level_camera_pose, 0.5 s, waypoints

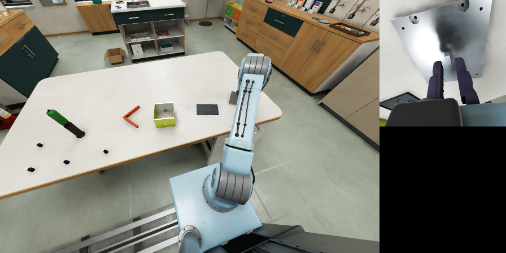R 350 603 708, -1 100 1, 94 1 -34, 18. Base. Camera 1407, 0 81 58, 100 0 0
R587651427499600501594501466018 B500500500

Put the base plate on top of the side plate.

R587656426500600500594500466018
